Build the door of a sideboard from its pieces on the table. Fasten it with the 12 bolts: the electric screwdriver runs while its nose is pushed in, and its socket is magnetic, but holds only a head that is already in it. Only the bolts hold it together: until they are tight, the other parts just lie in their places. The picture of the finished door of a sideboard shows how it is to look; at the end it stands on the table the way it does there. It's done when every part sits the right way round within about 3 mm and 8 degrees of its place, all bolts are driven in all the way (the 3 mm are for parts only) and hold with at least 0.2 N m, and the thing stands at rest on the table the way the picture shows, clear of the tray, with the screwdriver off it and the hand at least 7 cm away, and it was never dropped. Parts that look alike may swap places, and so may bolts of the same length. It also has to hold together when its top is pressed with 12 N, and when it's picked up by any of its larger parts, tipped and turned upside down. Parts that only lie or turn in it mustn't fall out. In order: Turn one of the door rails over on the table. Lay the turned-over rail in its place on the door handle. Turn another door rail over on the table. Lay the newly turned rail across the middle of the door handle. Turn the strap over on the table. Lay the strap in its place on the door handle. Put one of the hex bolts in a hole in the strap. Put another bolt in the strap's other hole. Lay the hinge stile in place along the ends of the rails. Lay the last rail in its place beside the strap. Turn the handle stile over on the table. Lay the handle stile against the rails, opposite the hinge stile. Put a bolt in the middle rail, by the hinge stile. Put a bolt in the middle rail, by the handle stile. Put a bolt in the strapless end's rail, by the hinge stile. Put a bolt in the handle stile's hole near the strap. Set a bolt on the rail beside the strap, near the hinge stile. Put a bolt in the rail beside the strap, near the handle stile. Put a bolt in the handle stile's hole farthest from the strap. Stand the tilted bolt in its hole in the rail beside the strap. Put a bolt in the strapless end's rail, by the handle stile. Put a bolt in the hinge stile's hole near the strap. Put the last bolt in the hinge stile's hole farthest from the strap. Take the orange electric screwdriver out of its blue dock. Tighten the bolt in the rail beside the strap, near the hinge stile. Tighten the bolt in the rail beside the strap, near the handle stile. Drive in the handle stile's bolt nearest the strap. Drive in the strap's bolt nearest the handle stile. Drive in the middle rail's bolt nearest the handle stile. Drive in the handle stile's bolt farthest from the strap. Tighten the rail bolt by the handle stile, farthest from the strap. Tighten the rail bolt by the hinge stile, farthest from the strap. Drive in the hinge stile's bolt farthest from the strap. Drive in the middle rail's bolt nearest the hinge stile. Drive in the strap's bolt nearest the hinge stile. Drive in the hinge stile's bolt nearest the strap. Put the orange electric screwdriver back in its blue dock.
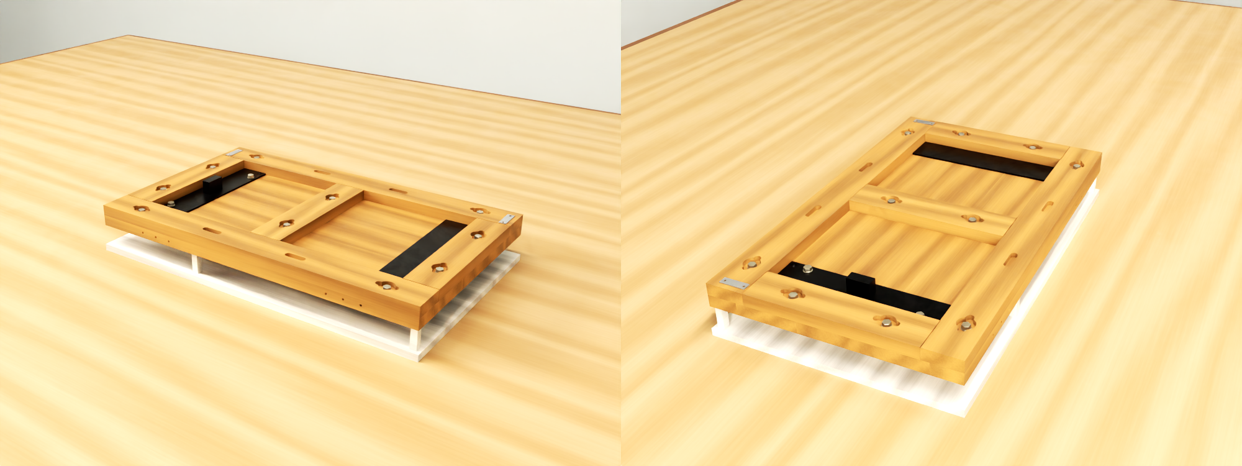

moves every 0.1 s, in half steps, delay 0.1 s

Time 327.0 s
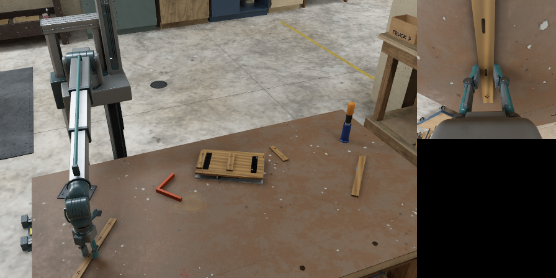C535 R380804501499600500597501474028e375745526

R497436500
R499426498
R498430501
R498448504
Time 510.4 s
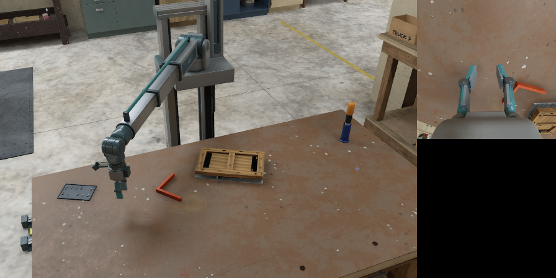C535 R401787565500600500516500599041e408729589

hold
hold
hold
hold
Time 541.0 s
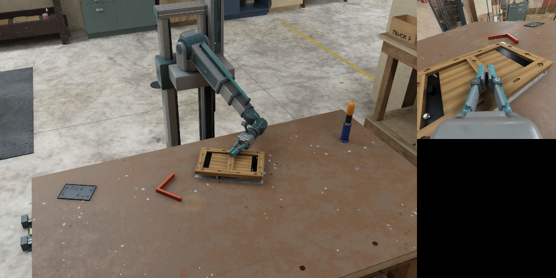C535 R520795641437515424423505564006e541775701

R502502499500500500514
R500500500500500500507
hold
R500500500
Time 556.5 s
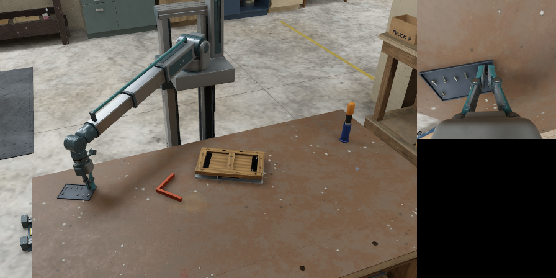C535 R358804596512599497597488479005e364745619

R479500494
R483500496
R490500498500500500505
hold
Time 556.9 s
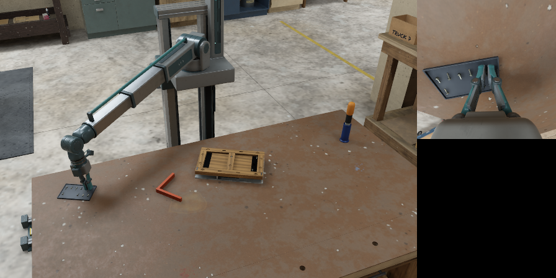C535 R355804595512599497597488479005e361745618

hold
hold
hold
R504502502502500509500
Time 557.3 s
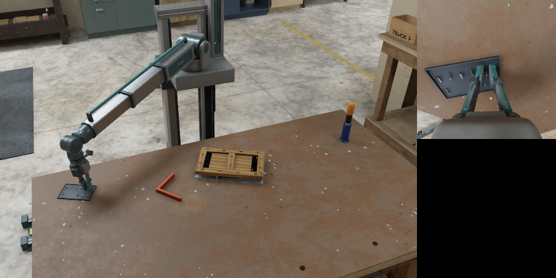C535 R354804595512599497597488479011e361745617

R507504502503500519500
R508504504504500520500
R505506503504500517500
R503504503
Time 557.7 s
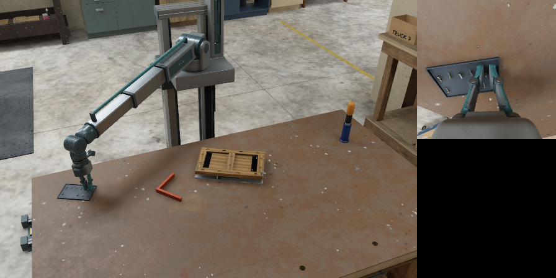C535 R355805595504600498598496479011e366745617

R501504502
hold
R500502503500500500500
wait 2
R500502500
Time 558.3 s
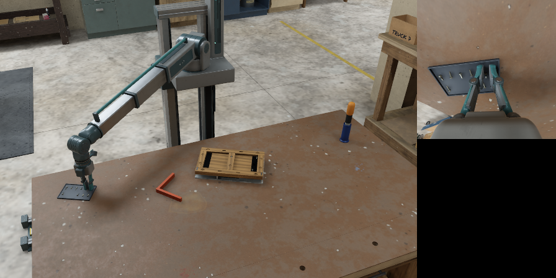C535 R356805596500600500598500479011e368745617

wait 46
R500502500500500500495
R500502500500500500495
R500502500500500500495
hold
hold
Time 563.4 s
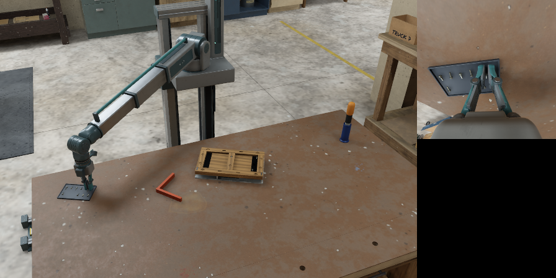C535 R356805596500600500598500479006e368746617

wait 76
R500496500
R500478500
R511462501502504496500
R545460506507512489500
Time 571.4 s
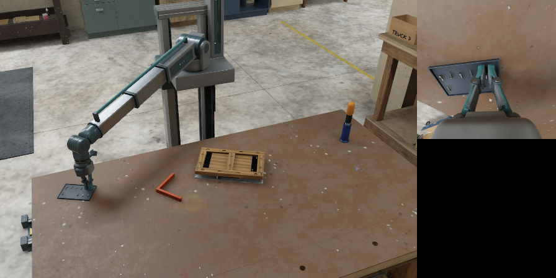C535 R356804596500600500598500479006e368745617

R583474511510522481500
R611484516513528476500
R623488521515532471500
R629488522515532469500
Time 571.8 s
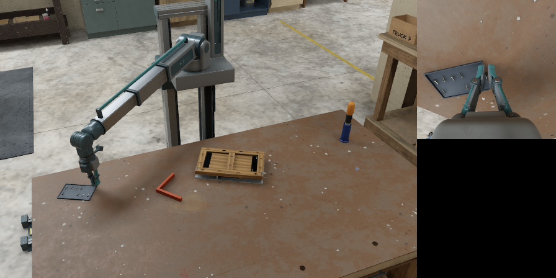C535 R369799598511599505594491467006e376740617

R632486522515532469500
R632484522515532469500
R633482524515532469500
R634484525515534469500
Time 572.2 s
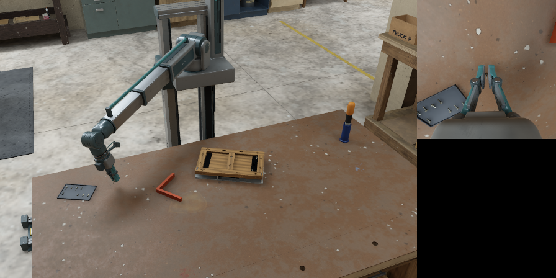C535 R391796602529595509583479449006e387740619

R634488525515534469500
R630490523515534469500
R624492523516532466500
R623488521516532466500
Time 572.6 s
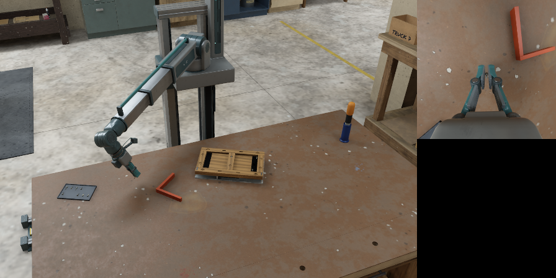C535 R411794606545589510569472434006e395741622

R626486522514532467500
R629484522515534469500
R630486521515534469500
R631490518515534469500
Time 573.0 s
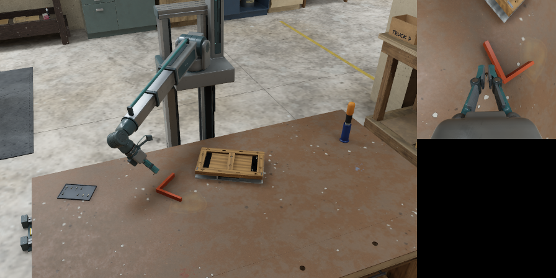C535 R432792610562578507550468419006e406745628

R631490515515532469500
R632488516515532469500
R632486519515532469500
R632486519515534469500
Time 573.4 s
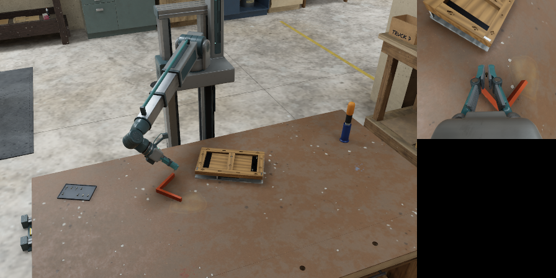C535 R454790613576565500527469409006e419749635

R632484519515534469500
R630486521515534469500
R629490522514534470500
R629490522514534470500
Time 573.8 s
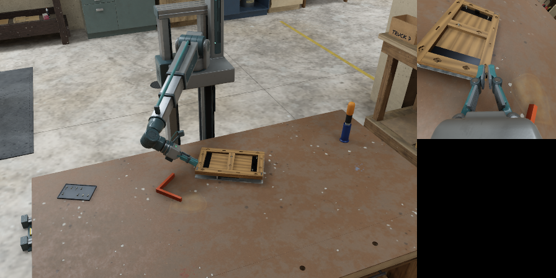C535 R477788616586551490504475403006e434754645

R630490521514534470500
R627488520515534469500
R617492521514532470500
R595506519511526475500
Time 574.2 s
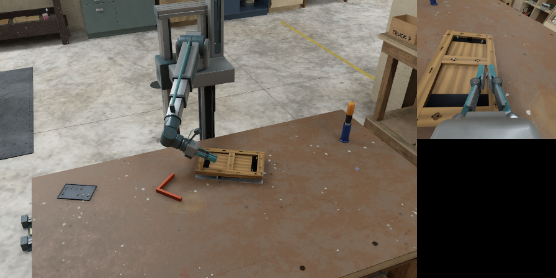C535 R501786621590535475478487403006e455760659

R567522514507520484500
R538536507
R517540504502506496500
R507528502
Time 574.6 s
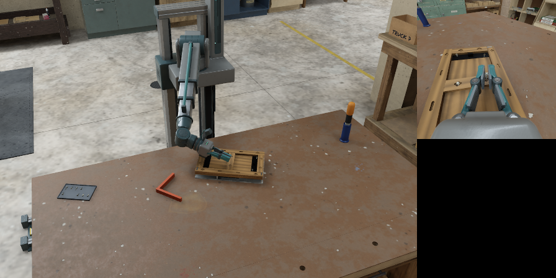C535 R512789623590528467467493406006e463764665

hold
R500504500
hold
hold
hold
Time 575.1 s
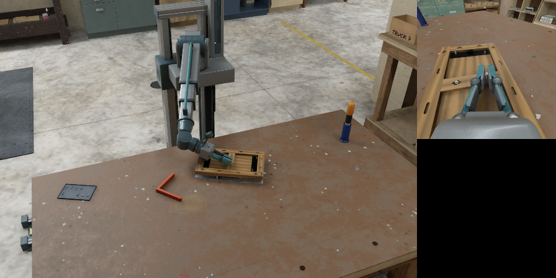C535 R513792623590527466466494406006e463768665

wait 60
R502502499
R500506494499500498500
R500508494
R500510494
R500508497
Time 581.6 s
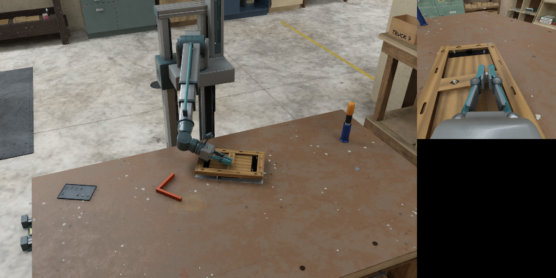C535 R513793622590526466466493406006e463769664

hold
hold
hold
hold
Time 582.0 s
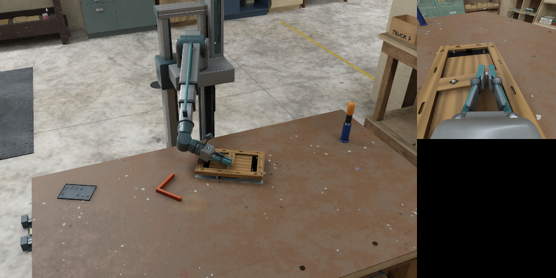C535 R513794622590526466466493406006e463770664

hold
hold
hold
hold
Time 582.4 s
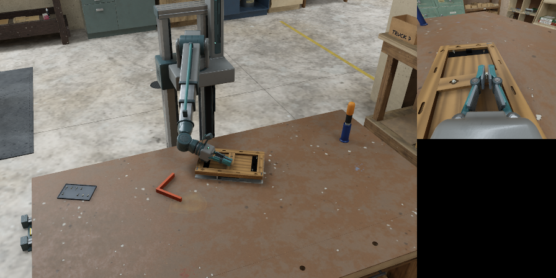C535 R513794622590526466466493406006e463770664

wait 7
R502504499
R503504500
hold
hold
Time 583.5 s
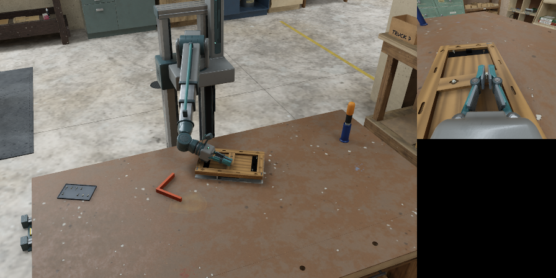C535 R513794622590526466466493406006e463770664

R503504500
hold
hold
hold
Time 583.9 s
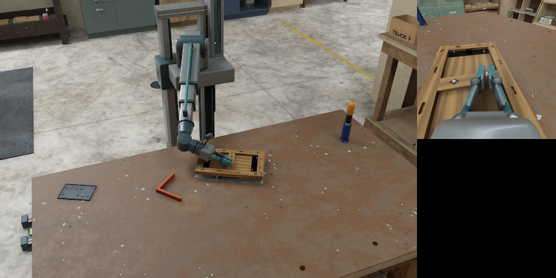C535 R513794623590526466466493406006e463770664

hold
hold
R500500500
hold
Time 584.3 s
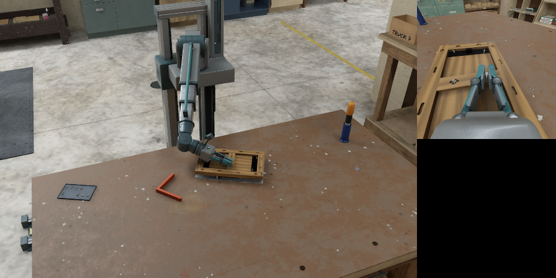C535 R514794622590526466466493406006e464770664

hold
hold
hold
hold
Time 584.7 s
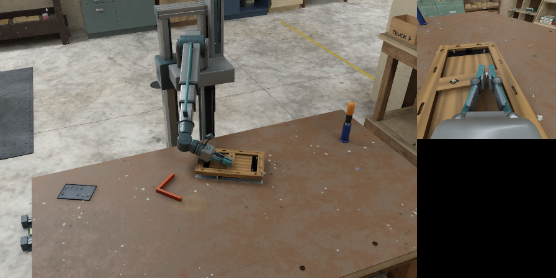C535 R514794622590526466466493406006e464770664

hold
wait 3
R499500498
hold
R499500498500500500507
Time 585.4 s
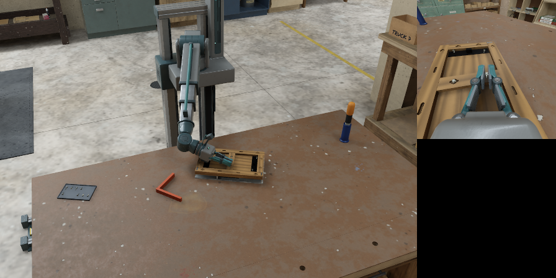C535 R513794622590526466467493406006e463770664

hold
hold
hold
R500494500
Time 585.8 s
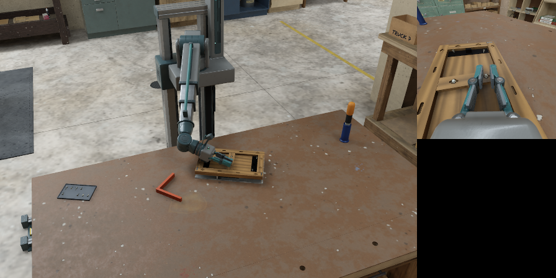C535 R513794622590526466466493406013e463770664

R499478498
R497464500
R494458500
R496464501
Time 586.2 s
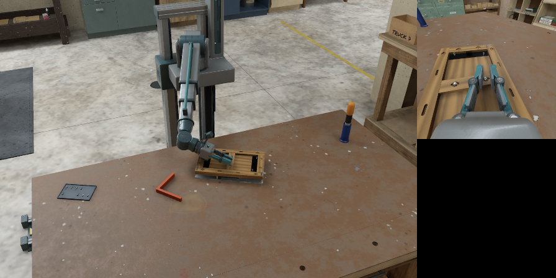C535 R513790622590526466467493406013e463767664

R497478500
hold
hold
hold
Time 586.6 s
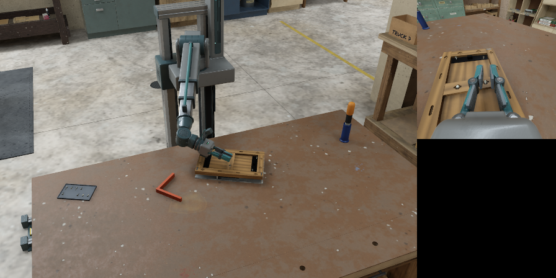C535 R513787622590526466466493406013e463763664

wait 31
R500500500500500500503
R483500496504502502500
R457504489508508504500
R423506484515514508494
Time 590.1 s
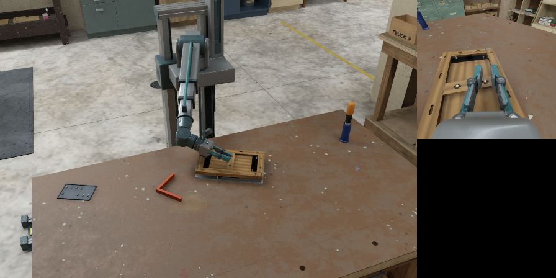C535 R511787622590527466466494406016e463763664

R397510480520520512500
R380510479526524515500
R373510477527526516500
R368508478528528518500
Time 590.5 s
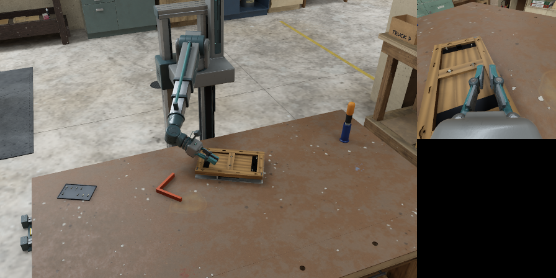C535 R494788618584537460455503410011e452760664

R363506477528528518500
R358504479528528518500
R357506477528528518500
R359506476530528517500
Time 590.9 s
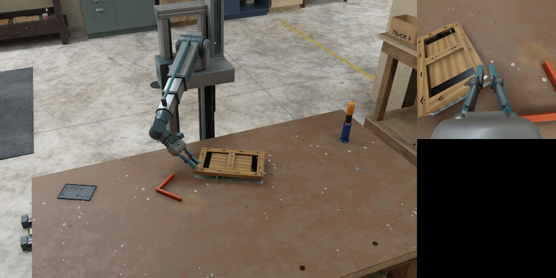C535 R471789615572552454441511420011e438754663

R362506473530528517500
R367506474530526517500
R369506475528526518500
R369508475528528518500
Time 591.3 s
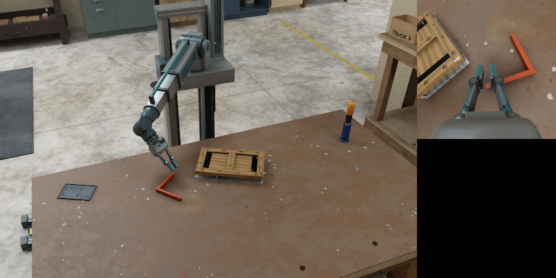C535 R448790610559566454428518433011e424748659

R363512475528528518500
R362512473528528518500
R365510471528526518500
R366506472528528518500
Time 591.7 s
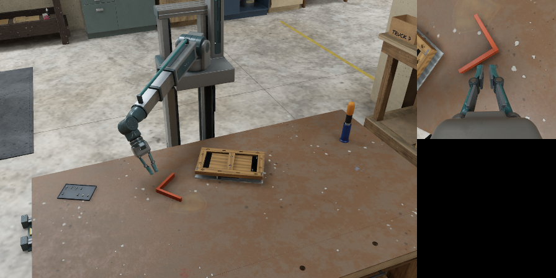C535 R425792606544579458416520449011e411744653

R366506475528528518500
R366506478530528517500
R367506479528528518500
R366506478528526518500
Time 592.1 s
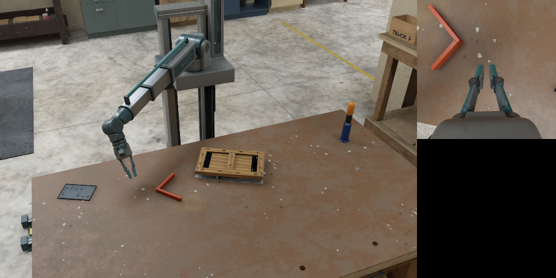C535 R403793601530589466408518466011e398740643

R366508478528526518500
R361510476530526517500
R360510477530528517500
R360508480528528518500
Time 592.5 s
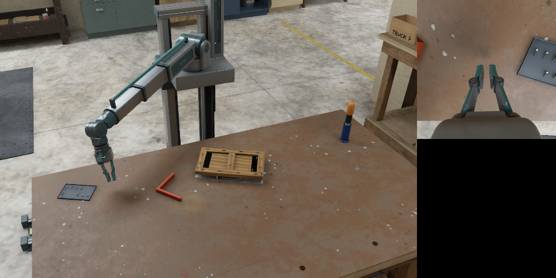C535 R380794597516596478402513484011e384737632

R362504483528528518500
R371510487527526516500
R382520485526524515500
R410532487519518513500
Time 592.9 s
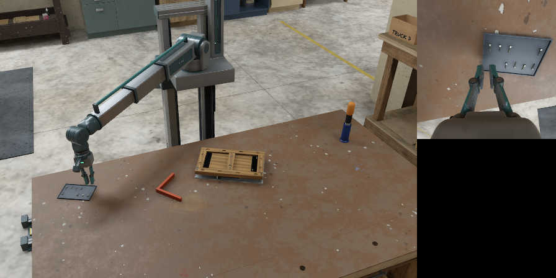C535 R357795594505600492400505501011e368737621

R443540491512510508500
R473534496
R490520498501502502500
hold
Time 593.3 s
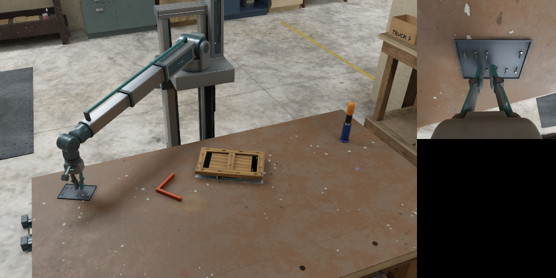C535 R347801592500600499400500508011e359742614

R500502500
hold
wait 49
R500504500500498500500
R502512499503494500500
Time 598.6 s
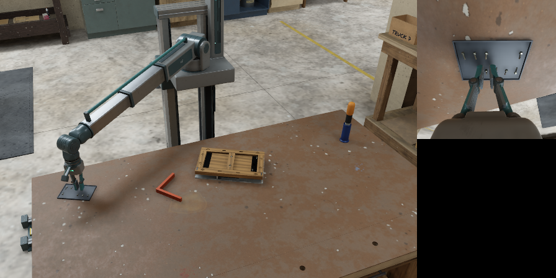C535 R347802592500600499400500508011e359743614

R502520499503492500500
R502522499
R500516500
R500508500
